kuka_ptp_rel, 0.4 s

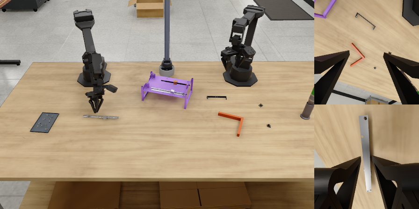R joints 19 2 132 -33 19 -34, 433 -381 39, 51 -1 -86, -85 16 -50, 22. L joints 29 -10 98 -3 91 58, 336 326 243, 5 3 -100, -47 88 0, 66. Camera 1519 -42 956, -78 -1 -63, -1 100 -1

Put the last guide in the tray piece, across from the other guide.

R: PTP_REL {A1 -0.64, A2 3.86, A3 -1.05, A4 -3.89, A5 -2.32, A6 3.45}
